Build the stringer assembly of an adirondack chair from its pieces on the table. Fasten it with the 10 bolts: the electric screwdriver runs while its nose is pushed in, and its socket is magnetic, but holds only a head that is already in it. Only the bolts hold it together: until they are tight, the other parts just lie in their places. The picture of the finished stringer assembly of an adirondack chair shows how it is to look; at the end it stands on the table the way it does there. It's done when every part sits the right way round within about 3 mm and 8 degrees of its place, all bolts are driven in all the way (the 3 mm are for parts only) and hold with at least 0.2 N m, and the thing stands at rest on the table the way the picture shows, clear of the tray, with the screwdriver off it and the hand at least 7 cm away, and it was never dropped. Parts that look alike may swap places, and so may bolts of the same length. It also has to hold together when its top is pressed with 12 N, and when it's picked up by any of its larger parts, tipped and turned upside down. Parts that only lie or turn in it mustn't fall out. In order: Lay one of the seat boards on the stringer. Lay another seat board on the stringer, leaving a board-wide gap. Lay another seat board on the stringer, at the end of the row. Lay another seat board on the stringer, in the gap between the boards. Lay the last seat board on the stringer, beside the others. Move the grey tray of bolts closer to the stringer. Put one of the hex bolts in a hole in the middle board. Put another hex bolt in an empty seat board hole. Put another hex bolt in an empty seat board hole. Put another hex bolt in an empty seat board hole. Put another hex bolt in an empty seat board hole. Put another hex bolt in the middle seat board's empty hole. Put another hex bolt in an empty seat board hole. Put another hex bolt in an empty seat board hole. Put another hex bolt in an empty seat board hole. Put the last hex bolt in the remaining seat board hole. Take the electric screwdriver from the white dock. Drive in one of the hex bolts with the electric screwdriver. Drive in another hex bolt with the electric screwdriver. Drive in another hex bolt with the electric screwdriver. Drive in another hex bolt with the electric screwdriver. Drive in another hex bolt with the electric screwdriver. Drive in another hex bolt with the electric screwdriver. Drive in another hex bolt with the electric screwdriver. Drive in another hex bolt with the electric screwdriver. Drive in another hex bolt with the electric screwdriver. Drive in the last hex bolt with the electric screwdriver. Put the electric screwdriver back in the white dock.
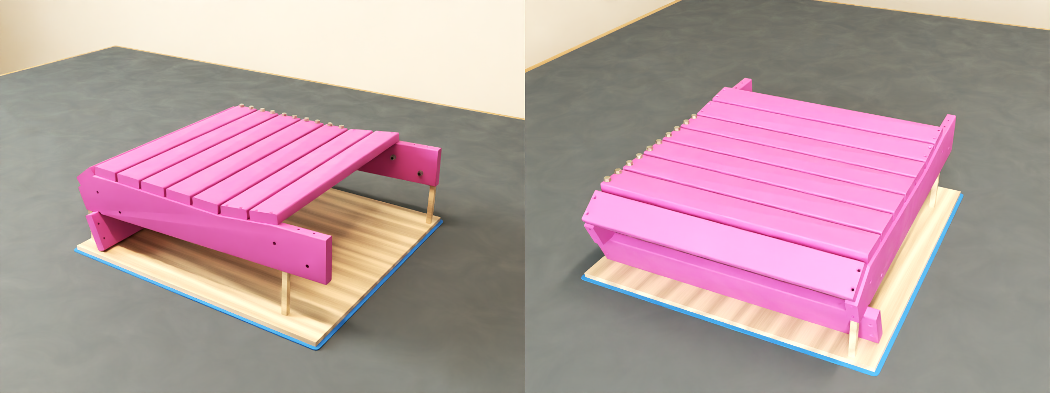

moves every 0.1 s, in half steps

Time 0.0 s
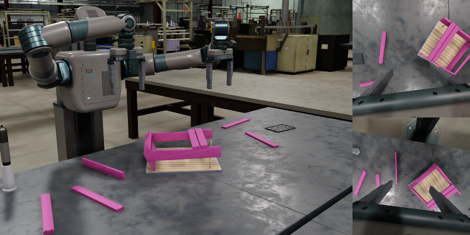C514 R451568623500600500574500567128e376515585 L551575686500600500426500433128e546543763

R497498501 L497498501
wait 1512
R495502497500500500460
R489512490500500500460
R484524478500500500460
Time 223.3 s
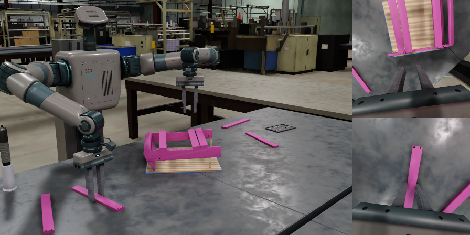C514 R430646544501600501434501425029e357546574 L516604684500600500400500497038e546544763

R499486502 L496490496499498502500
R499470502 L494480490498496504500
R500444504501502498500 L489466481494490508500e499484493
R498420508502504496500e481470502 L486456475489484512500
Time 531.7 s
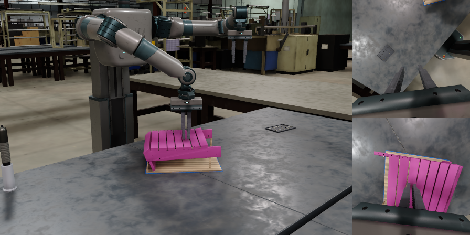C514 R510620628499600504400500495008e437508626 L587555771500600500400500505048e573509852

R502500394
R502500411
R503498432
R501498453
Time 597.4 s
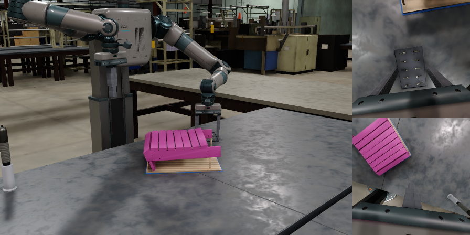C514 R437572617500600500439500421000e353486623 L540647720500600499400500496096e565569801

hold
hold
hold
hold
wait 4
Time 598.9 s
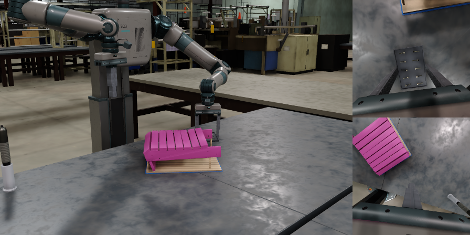C514 R437572617500600500439500421000e353486623 L540647720500600499400500496096e565569801

hold
hold
hold
hold
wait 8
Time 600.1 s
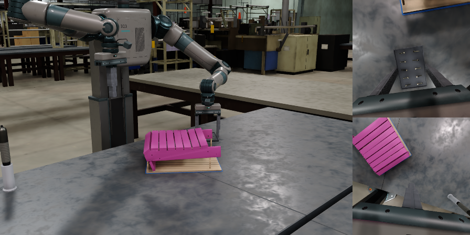C514 R437572617500600500439500421000e353486623 L540647720500600499400500496096e565569801

hold
hold
hold
hold
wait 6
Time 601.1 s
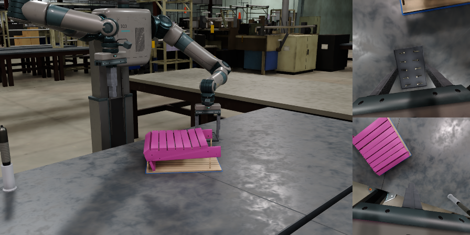C514 R437572617500600500439500421000e353486623 L540647720500600499400500496096e565569801

hold
hold
hold
hold
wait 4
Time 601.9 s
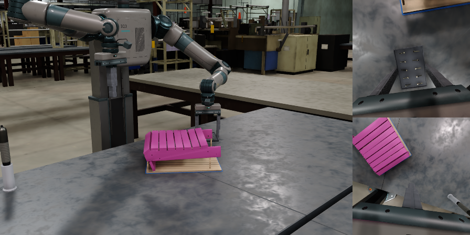C514 R437572617500600500439500421000e353486623 L540647720500600499400500496096e565569801

hold
hold
hold
hold
hold
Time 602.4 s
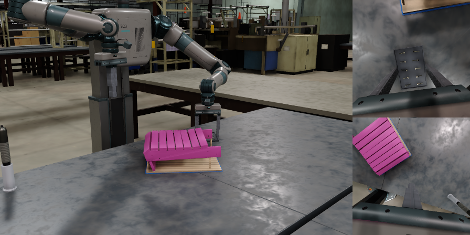C514 R437572617500600500439500421000e353486623 L540647720500600499400500496096e565569801

hold
hold
hold
hold
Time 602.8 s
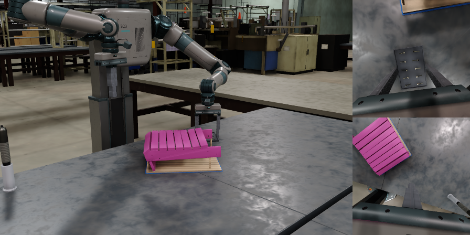C514 R437572617500600500439500421000e353486623 L540647720500600499400500496096e565569801

hold
hold
hold
hold
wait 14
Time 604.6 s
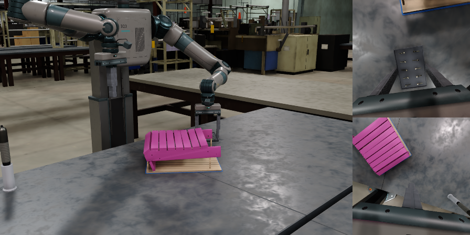C514 R437572617500600500439500421000e353486623 L540647720500600499400500496096e565569801

hold
hold
hold
hold
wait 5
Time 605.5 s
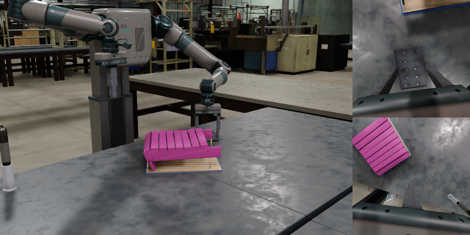C514 R437572617500600500439500421000e353486623 L540647720500600499400500496096e565569801

hold
hold
hold
hold
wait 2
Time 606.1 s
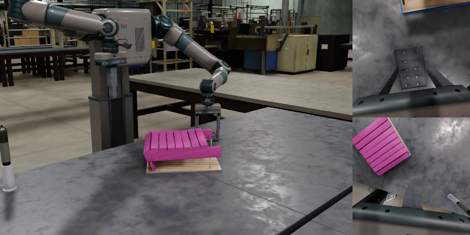C514 R437572617500600500439500421000e353486623 L540647720500600499400500496096e565569801

L499504502500500500516
hold
hold
hold
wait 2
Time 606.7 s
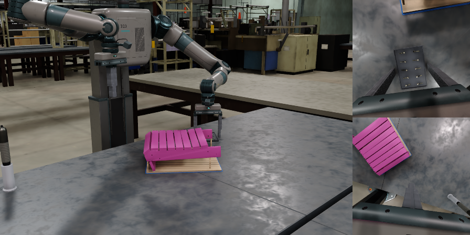C514 R436572617500600500439500421000e353486623 L540647720500600499400500496111e565569801

L500498504
L500486504
L499470506499498502500
L498450504499492506500
L498440504501484512500
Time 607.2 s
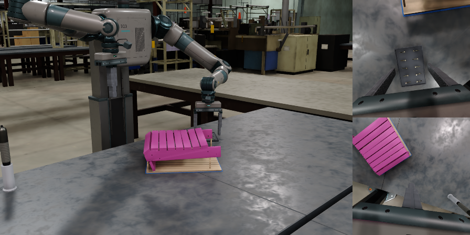C514 R437572617500600500439500421000e353486623 L540643720499600499400499494112e566568802

L495440502503474517500e517478502
L493448501504466522500
L493456501506460528500
L492464503507458530460
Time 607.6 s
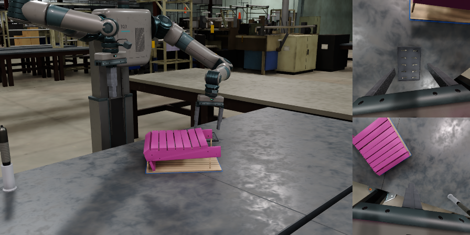C514 R437572617500600500439500421000e353486623 L539635720487599500404487476112e568565803

L494470504509458531460
L494476504509458531460
L495480502511458530460
L493484501513458531460
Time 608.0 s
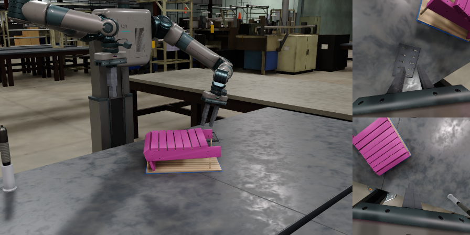C514 R437572617500600500439500421000e353486623 L539631720471596500415474455030e568564805

L494488499516458530475
L494490499518458531500
L494492499520458531500
L493494501520460531500
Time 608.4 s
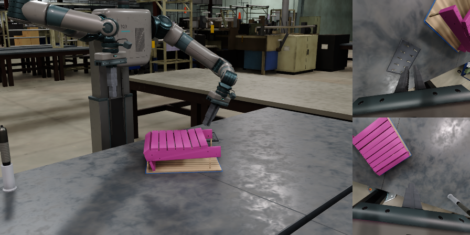C514 R437572617500600500439500421000e353486623 L538630720455590501432467435015e567565805

L493496501523462530500
L493498501523462530500
L493498501525464531500
L493502501526464529500
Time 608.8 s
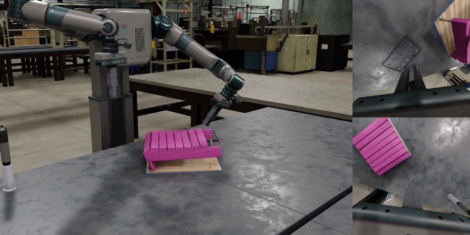C514 R437572617500600500439500421000e353486623 L537630720442581501452467419015e566567804

L493504501528466530500
L495506502529466531500
L495508502532468530500
L495510502532468530500
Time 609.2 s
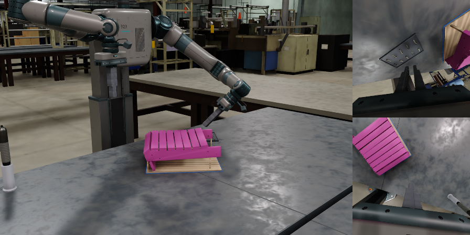C514 R437572617500600500439500421000e353486623 L536631720429570502473475407015e564570801

L493514501533470528500
L493518501533472528500
L493522501531476527500
L493526501530480524500
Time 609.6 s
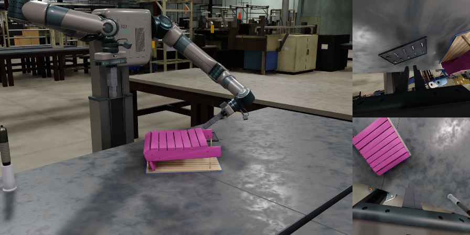C514 R437572617500600500439500421000e353486623 L535634719419558502490488401015e562573797

L495530502526484520500
L495532502521488515500
L496532503513490509500
L496528503508494506500
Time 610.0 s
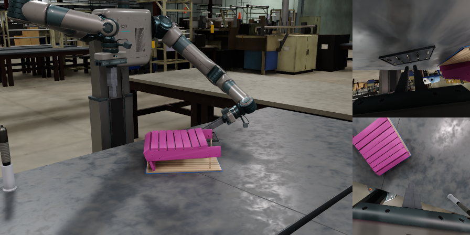C514 R437572617500600500439500421000e353486623 L534639719414551502497499400015e559575792

L498518504
hold
hold
hold
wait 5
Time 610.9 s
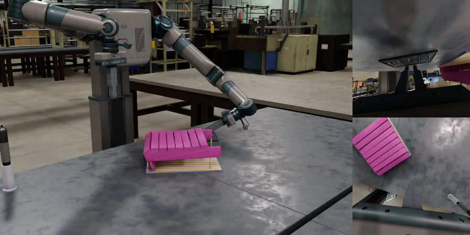C514 R437572617500600500439500421000e353486623 L534641720414550502498500400015e558576791

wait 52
L499500502
L499504502
L498510499
L498512499
L498514499
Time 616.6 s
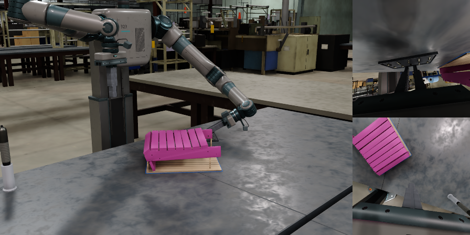C514 R437572617500600500439500421000e353486623 L534642719413550502498500400015e558577790

L499510502
L501508503
hold
hold
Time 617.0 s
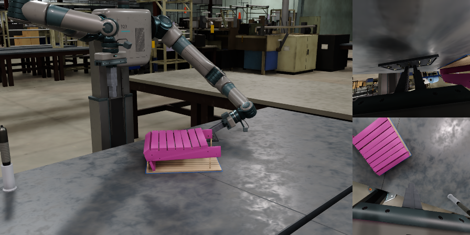C514 R437572617500600500439500421000e353486623 L534644719413550502498500400015e557577789

hold
L499500502500500500485
hold
hold
hold
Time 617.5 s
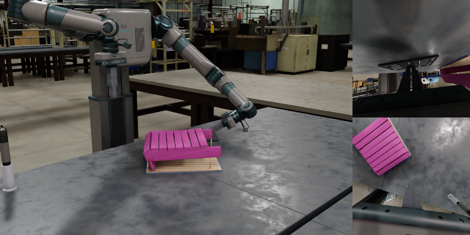C514 R437572617500600500439500421000e353486623 L534644719413550502498500400006e557577789

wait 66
L499496502
L499484502
L500466500499500497500
L498442499497500496500e520478522
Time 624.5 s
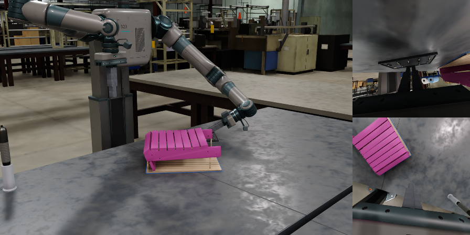C514 R437572617500600500439500421000e353486623 L534641719414551502498500400006e558577790

L494422495495502493500
L481404484491504487500
L469394473486506479500
L456396462479508471500
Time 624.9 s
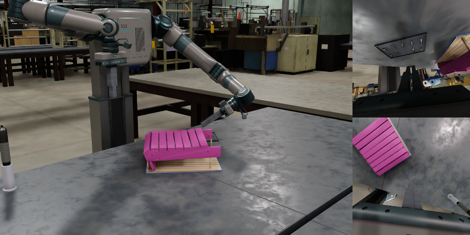C514 R437572617500600500439500421000e353486623 L532627716418558501496495400006e562572795

L452408458475510465500
L447424451474512462500
L447438446473512460500
L443448444475514461500
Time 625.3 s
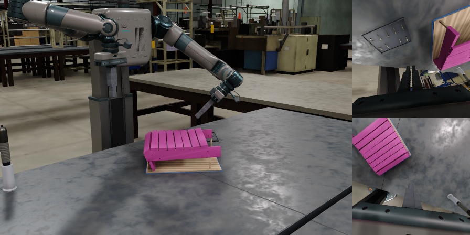C514 R437572617500600500439500421000e353486623 L524616708432573497487484402006e565568796

L442458446476516459500
L445464445476518459500
L447472446477518457500
L446476443479520458500
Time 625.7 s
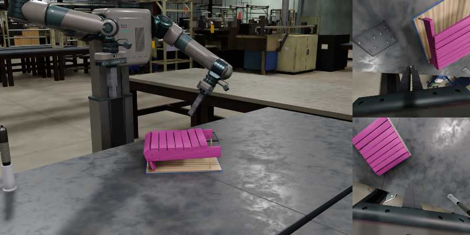C514 R437572617500600500439500421000e353486623 L516611700449586493474477406006e566566789

L446482443480520456500
L443484444482520455500
L442488446485520454500
L442490446485520454500
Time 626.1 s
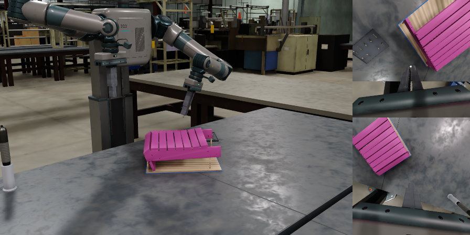C514 R436572617500600500439500421000e353486623 L507609691470595490458477412006e563565775

L442494446488522453500
L443496444489522454500
L444498442490524453500
L446502443492522453500e442474376
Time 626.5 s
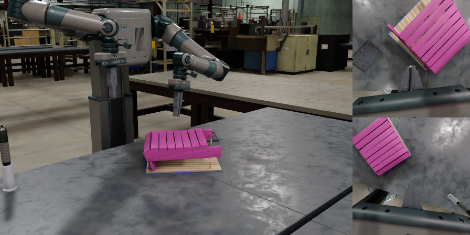C514 R436572617500600500439500421000e353486623 L498609682492599487443485419006e557563757

L445508445494522454500
L449514450494520459500e442460388
L457520456497518462500e447456401
L466526465497516470500
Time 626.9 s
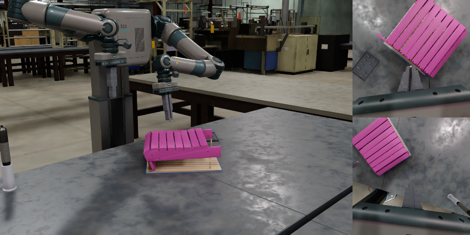C514 R436572617500600500439500421000e353486623 L491611674513598484433497426006e548558740

L473530473499512475500
L481530484499508484500
L488526492
hold
